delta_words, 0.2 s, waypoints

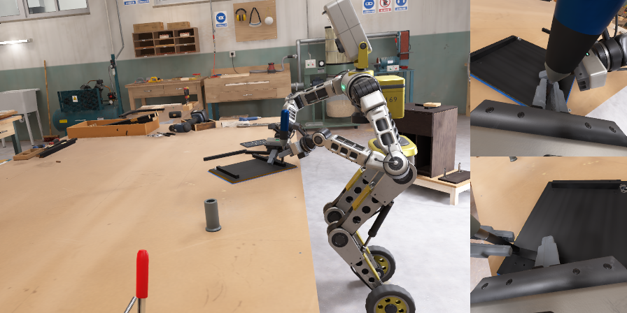R 111 498 1715, -46 58 -68, -83 0 56, 0. L 162 460 1683, -69 43 58, 66 3 75, 11. Base. Camera 521, -2 26 97, 100 8 0

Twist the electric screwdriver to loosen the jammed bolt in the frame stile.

R right 1 down 21 away 5 tipaway 2 cw 1 tipright 2 L left 1 near 2 tipaway 0 close 10 B500500500
